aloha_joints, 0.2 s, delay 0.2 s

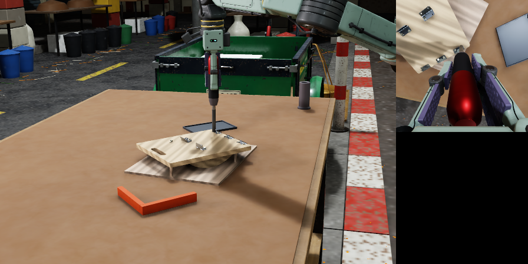R joints -51 111 87 88 68 93 -56, 763 43 188, -1 -1 -100, 31 -95 1, 29. Torso joints 609. Base. Camera 386 1511 483, 27 -92 -28, -96 -27 -2
[-0.898, 1.940, 1.518, 1.540, 1.189, 1.631, -0.976, 0.24, 0.609, 0.000, 0.000, 0.000]

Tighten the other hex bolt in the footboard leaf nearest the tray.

[-0.898, 1.936, 1.520, 1.541, 1.189, 1.630, -0.974, 0.12, 0.609, 0.000, 0.000, 0.000]
